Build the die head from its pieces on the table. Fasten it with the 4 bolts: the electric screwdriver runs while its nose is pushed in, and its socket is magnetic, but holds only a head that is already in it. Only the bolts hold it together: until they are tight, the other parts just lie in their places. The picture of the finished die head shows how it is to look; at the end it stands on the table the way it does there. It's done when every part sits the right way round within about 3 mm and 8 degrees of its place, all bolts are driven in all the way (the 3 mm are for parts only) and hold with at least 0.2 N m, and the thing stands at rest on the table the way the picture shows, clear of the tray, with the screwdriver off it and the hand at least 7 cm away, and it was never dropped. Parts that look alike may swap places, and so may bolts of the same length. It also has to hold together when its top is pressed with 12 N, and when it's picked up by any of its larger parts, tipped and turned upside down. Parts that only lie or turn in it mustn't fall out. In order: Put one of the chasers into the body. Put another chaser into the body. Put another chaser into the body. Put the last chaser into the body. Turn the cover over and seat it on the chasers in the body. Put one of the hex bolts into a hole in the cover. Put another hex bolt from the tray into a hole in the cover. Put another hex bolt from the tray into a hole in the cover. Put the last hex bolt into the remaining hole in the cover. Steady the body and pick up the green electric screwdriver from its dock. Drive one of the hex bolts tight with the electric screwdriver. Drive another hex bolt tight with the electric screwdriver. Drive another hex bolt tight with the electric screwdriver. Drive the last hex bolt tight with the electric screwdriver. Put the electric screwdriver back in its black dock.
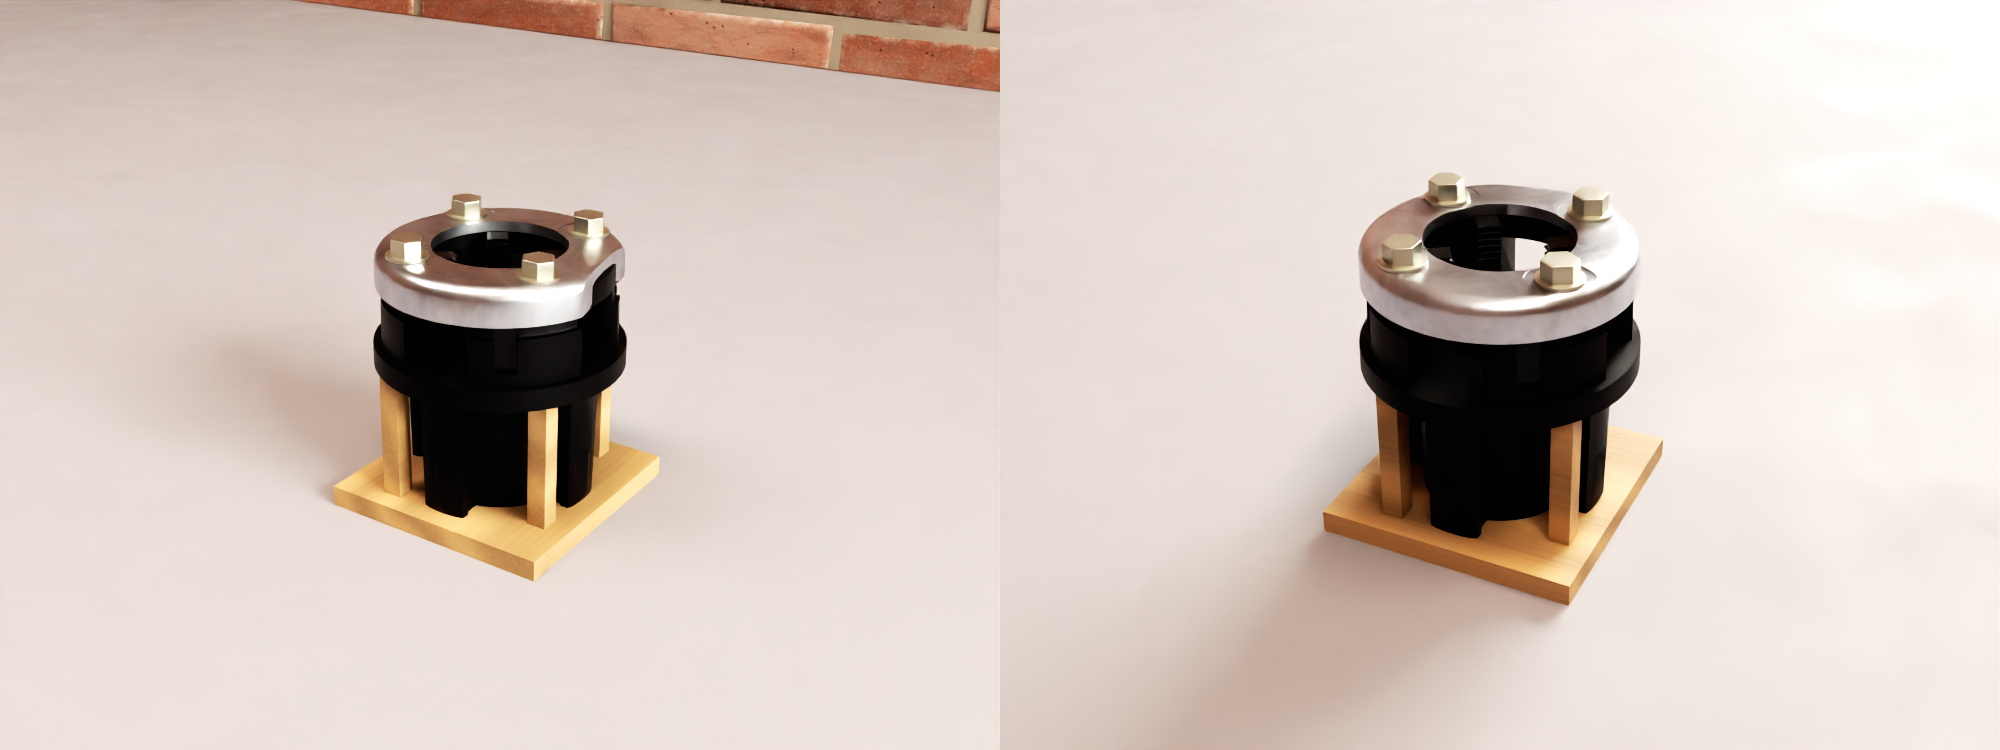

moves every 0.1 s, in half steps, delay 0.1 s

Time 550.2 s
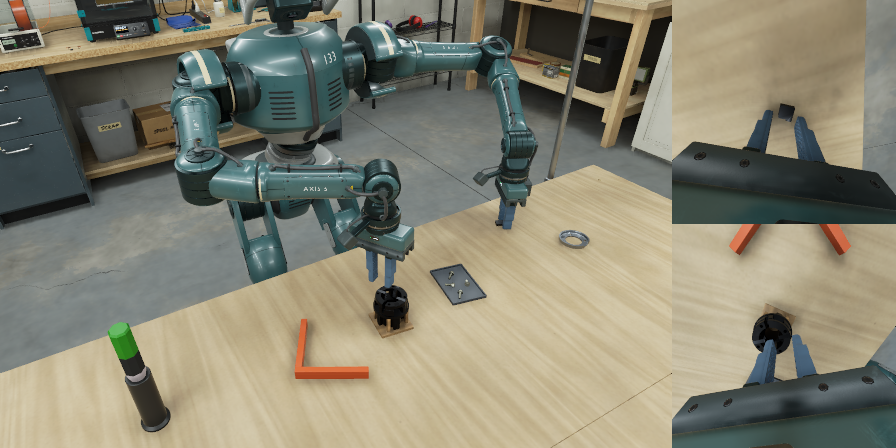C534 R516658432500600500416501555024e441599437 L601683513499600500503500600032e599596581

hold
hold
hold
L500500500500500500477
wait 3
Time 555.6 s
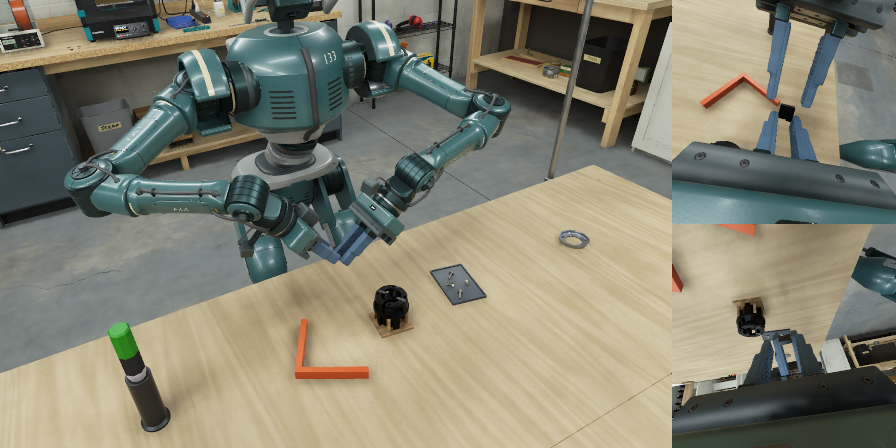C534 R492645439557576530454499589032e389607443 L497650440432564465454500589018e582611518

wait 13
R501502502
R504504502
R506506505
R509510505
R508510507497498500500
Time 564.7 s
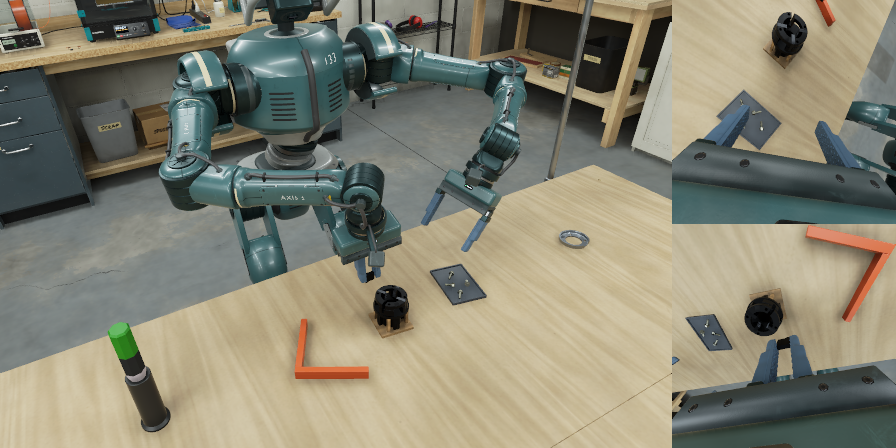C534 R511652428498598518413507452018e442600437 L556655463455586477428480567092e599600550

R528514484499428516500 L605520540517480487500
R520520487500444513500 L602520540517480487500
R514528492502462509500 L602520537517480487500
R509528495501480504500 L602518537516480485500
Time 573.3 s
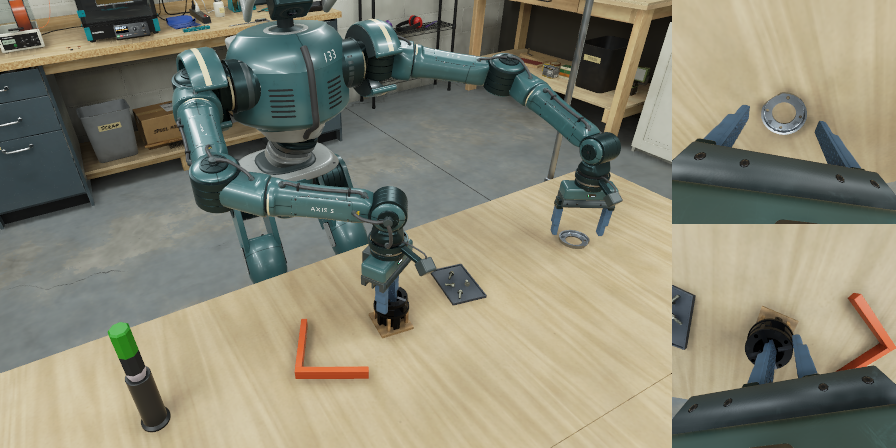C534 R518668426499600500444500417025e445605439 L636677492499600499401499511092e599600554

R500486500
R499478498
R498468497e495478494
R498466497
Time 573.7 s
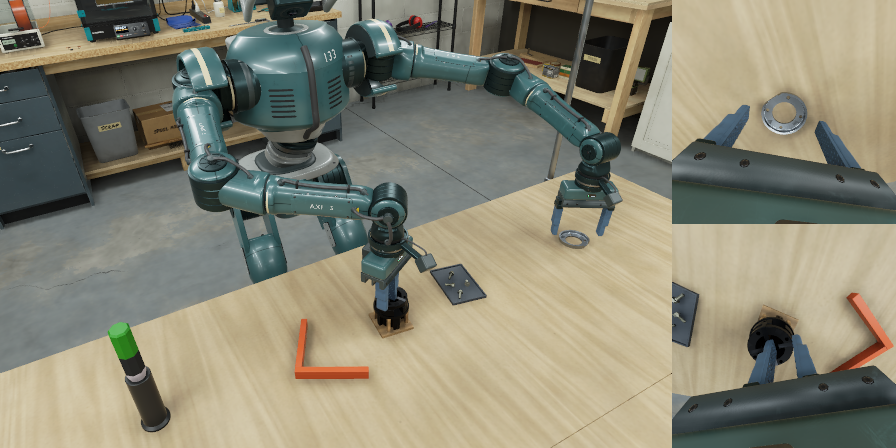C534 R518664426500600501445500417024e444602439 L637677492499600499401499511092e599600554

R498470497
R499478498
R500490500
hold
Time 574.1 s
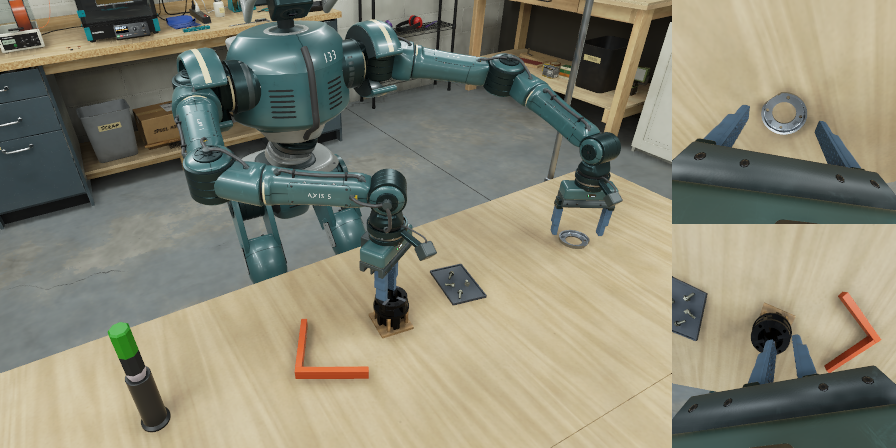C534 R518658425500600501445500417024e444600438 L636677492499600499401499511092e599600554

hold
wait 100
L500502500
L500504500
L501506502
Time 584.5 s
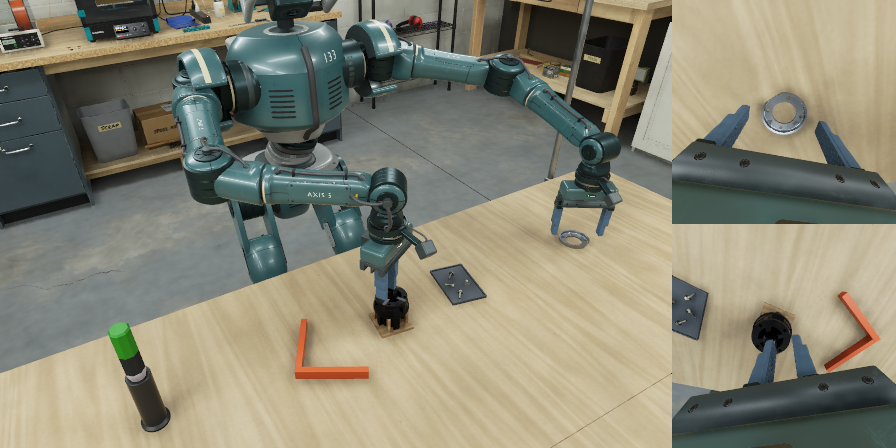C534 R518658425499600501445500417024e444600438 L637677492499600499401499511092e599600554

L501508502
L500512500
L500512500
L500512500
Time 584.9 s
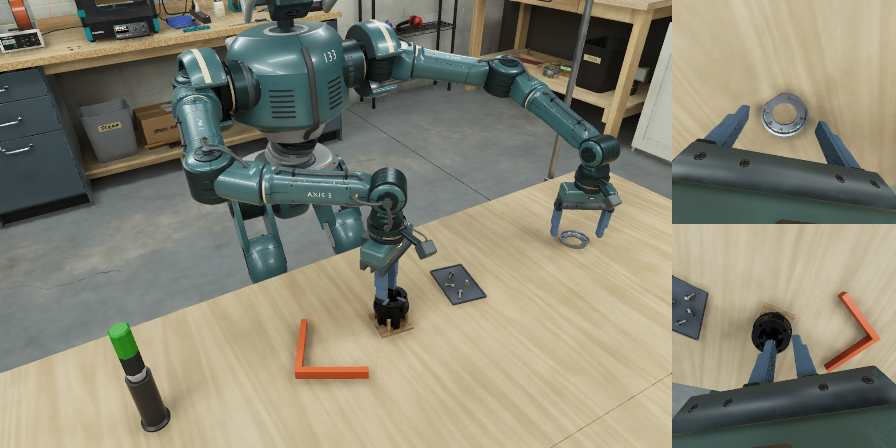C534 R518658425499600501445500417024e444600438 L637679492499600499401499511092e599601553

L501512502
L498512501500498500500
L498512501
L498510501
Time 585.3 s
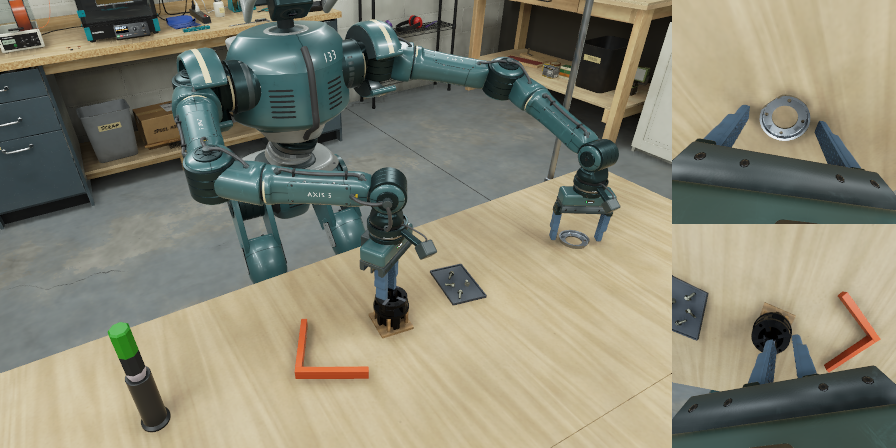C534 R518658425499600501445500417024e444600438 L637681492499600499401499510092e599602553

L501510502
L500508500
L500500500
hold
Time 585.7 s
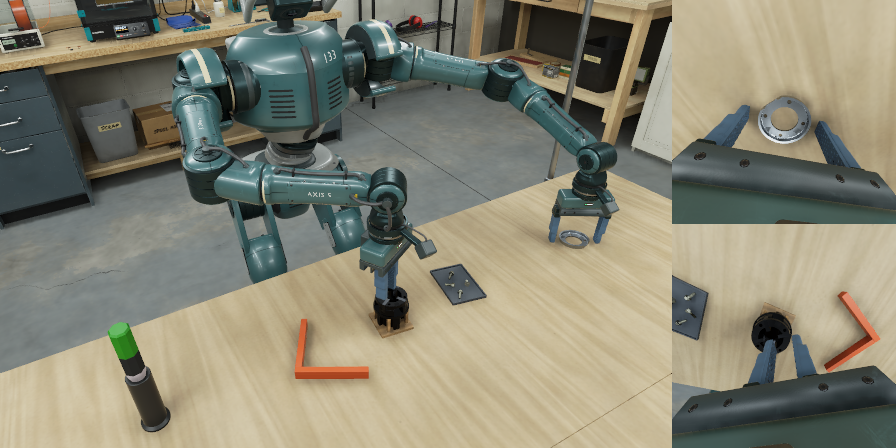C534 R518658425500600501445500417024e444600438 L636683492500600499400500510092e599603552

hold
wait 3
L500500500500500500460
L500500500500500500460
L499500498500500500460
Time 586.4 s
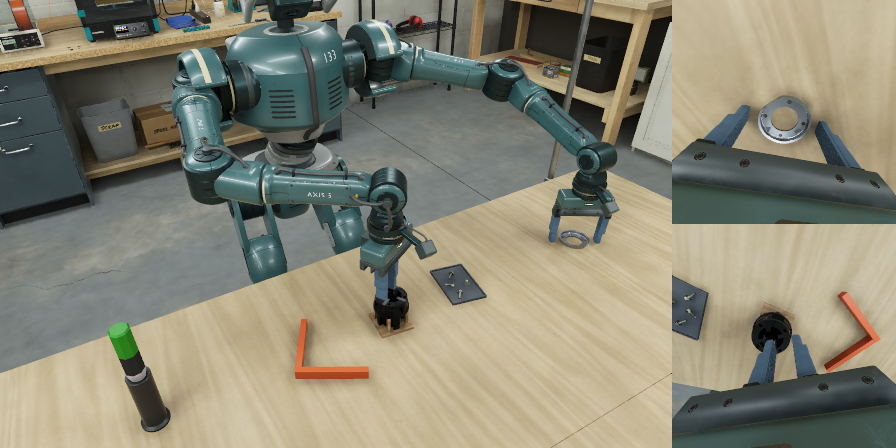C534 R518658425499600501445500417024e444600438 L637683492499600499401499510091e599603553

L499500498500500500468
hold
hold
hold
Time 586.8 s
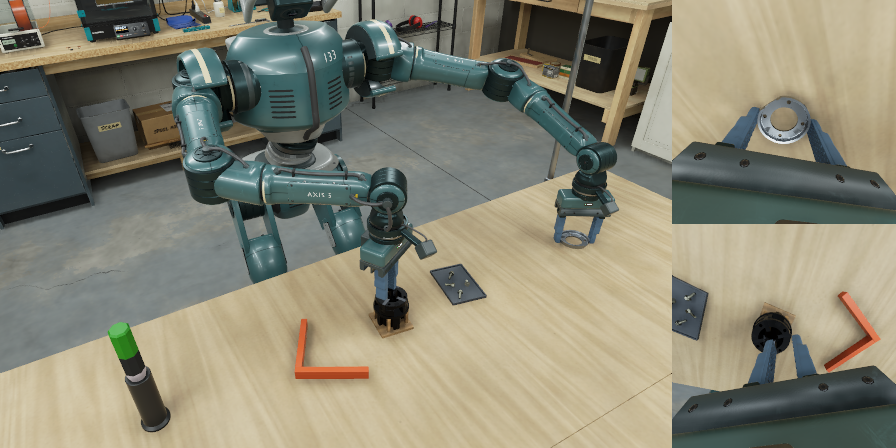C534 R518658425499600501445500417024e444600438 L636683492499600500400500510067e599603553

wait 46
R504492505505502496500 L500494500
R510476513513506490500 L503484500
R521468527522514480540 L499466498498500501500
R530470542538522471540 L490448497495500504500
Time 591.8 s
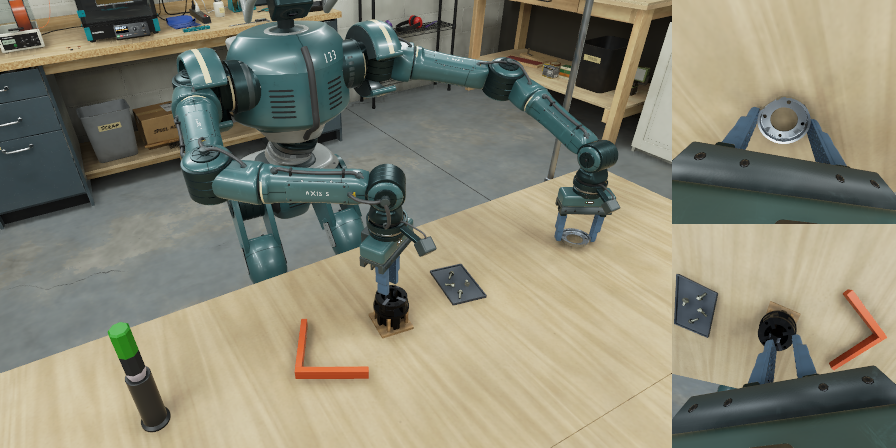C534 R519655427504600507442508419024e443599438 L637680492499600499401499510067e599602553

R535476551549526465540 L469444493487502510500
R538474552553526464540 L439450484478502520500
R538472552553524467540 L416458479469504529500
R538468552557524469538 L401458473463504534500
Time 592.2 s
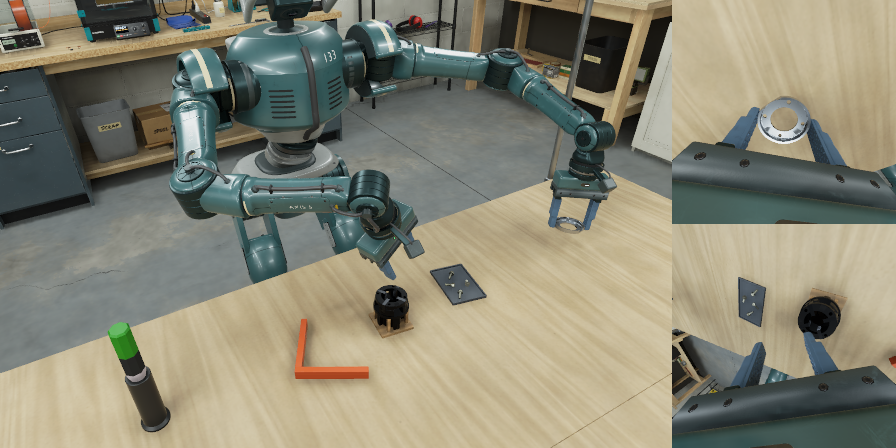C534 R528649439535585539436552443063e436609438 L625669489487598485401489513067e600598564

R535468549558522470500e481550512 L397456471461504535500
R534466547561520471500 L399456467460504536500
R534466547562516472500 L401456468460504536500
R534464547562514475500 L400456469460504536500e495496539
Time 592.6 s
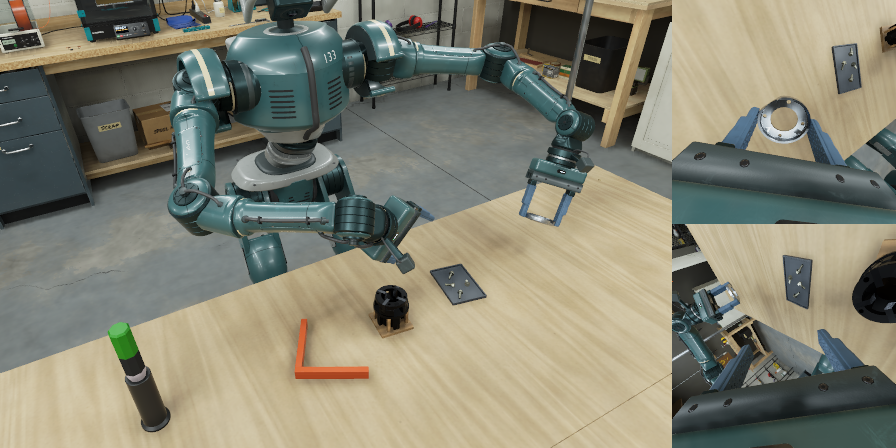C534 R534642448556557561443579477092e434617440 L607661484466586462406471520067e600598572

R533464545561510478500 L400454469459502535500
R532464544561508478500 L400452472459502535500
R529470541555506480500 L402452475459502535500
R529476538542504485500 L404452474459502535500
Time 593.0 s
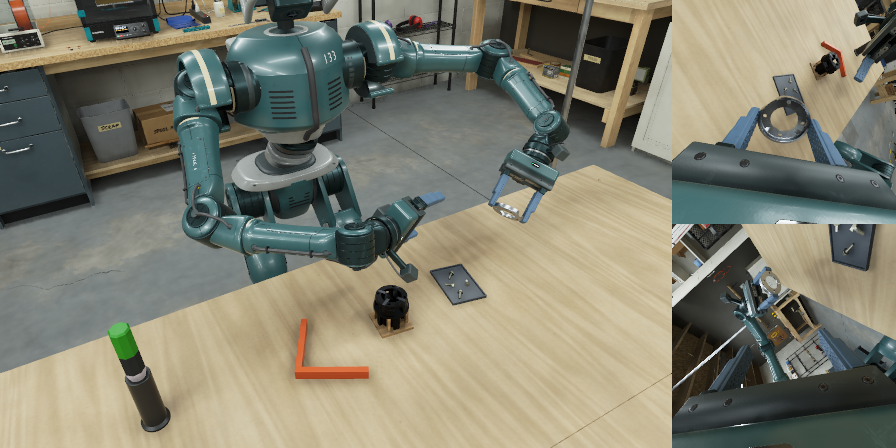C534 R542634458567512573459588523092e436633449 L583650477444557439417456534067e598598581

R525486532525502490500 L415456475462502529500
R520494525512500496500e514508512 L431464480468502525500
R516500521 L439470484473500521500
R514500515 L443472486476500518500e494532502
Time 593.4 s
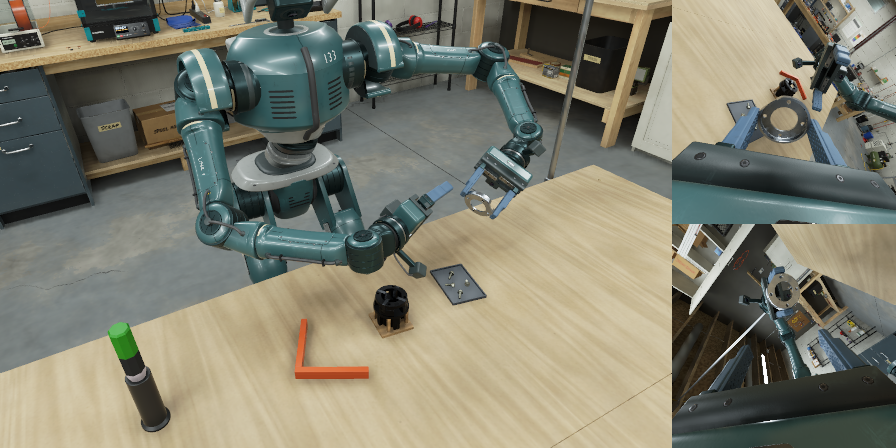C534 R546633463568500573463586534092e439636453 L569643473436532430426451545067e598600583

R510502513 L445472487476502518500
R507500509 L447472488476502518500
R506500508 L449470486476500518500
L457476487481500515500
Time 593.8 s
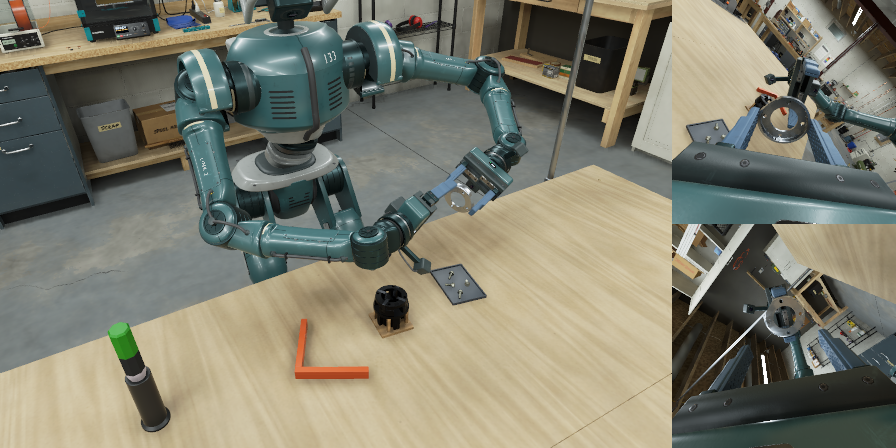C534 R548633465568500573463586534092e441636453 L557637470433512427433450554067e596609583

R500502500502500499500 L464480490484500512500e477556500
L478488494491500507500
R500500500
L499498498498500501500
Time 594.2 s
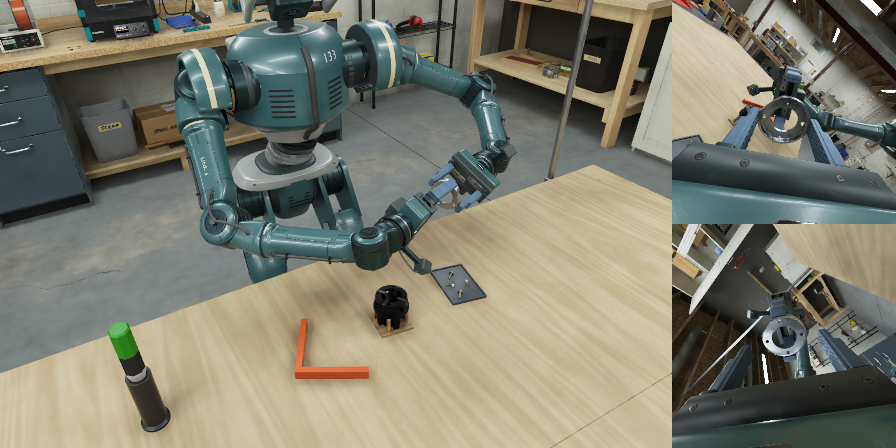C534 R548633466568500573463586535092e441637454 L551633469432500426436450559067e592620583

hold
hold
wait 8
R502500503500500500488
R506500508
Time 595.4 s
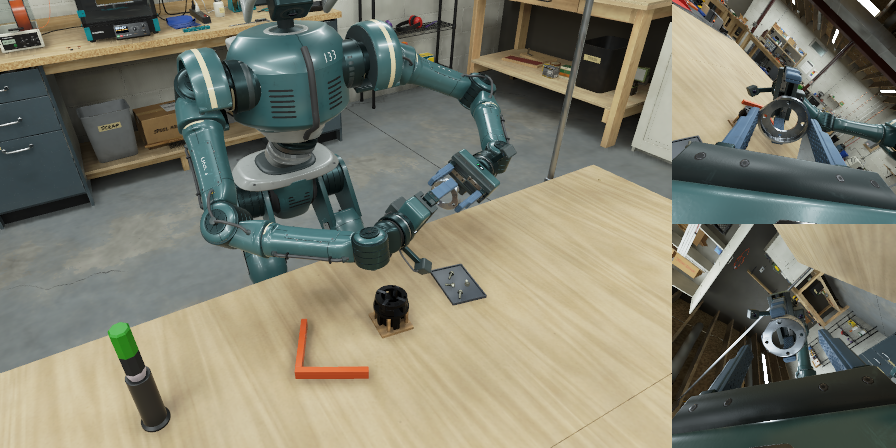C534 R548633466568500573463586534092e441637454 L551633468432499426436450559067e592620583

R513500513
R518502519
R518502519500500503500
R513500513
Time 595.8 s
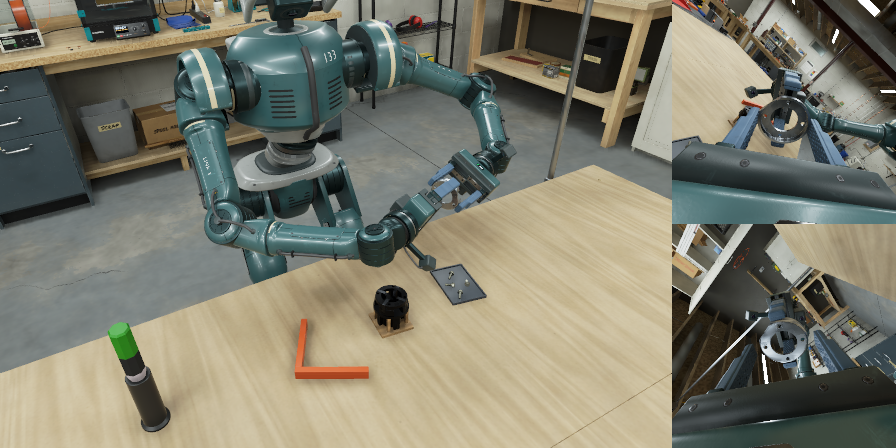C534 R551633469568500574463586534080e443637455 L551633468432499426436450559067e592620583

R509498505
hold
hold
hold
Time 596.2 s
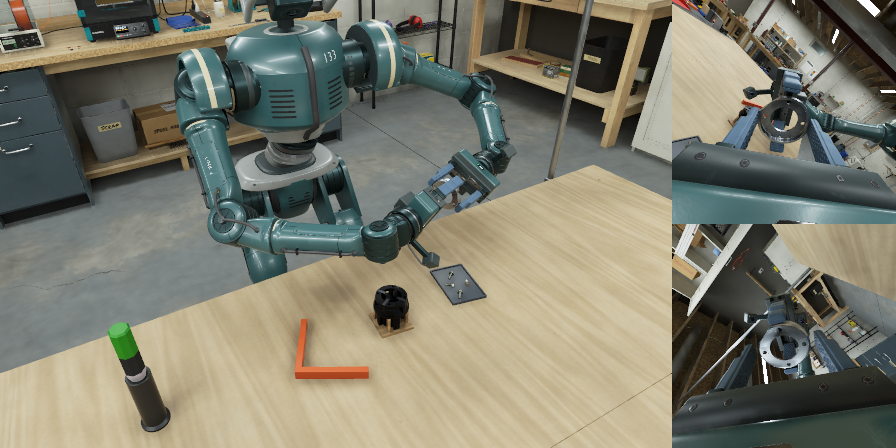C534 R553633470568501573462586534080e444637455 L551633468432499426436450559067e592620583

hold
hold
R498500501500500500470
hold
R500500500
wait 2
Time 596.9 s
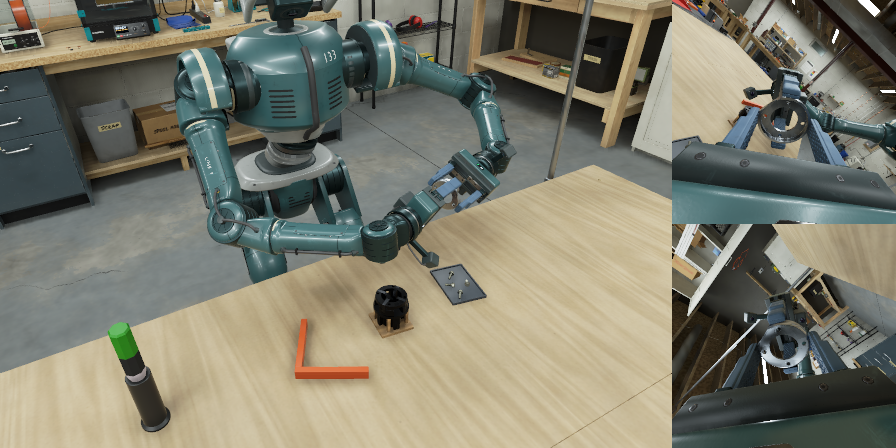C534 R553633470568501574462586534067e444637455 L551633468432499426436450559067e592620583

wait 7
L498500501500500500515
hold
hold
hold
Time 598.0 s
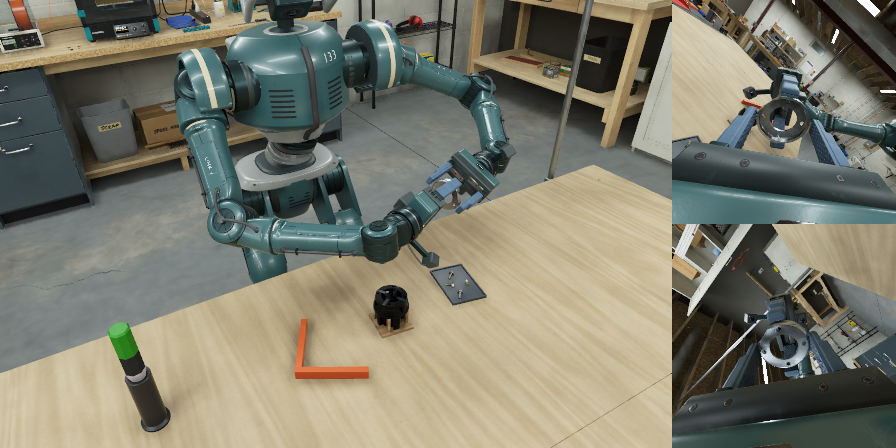C534 R553633470568501573462586534067e444637455 L551633468432499426436450559079e592620583

hold
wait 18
R490500487497500500500 L506500508
R475502471493500501500 L516500521e495502519
R465510459472498504500 L535500531e489502531
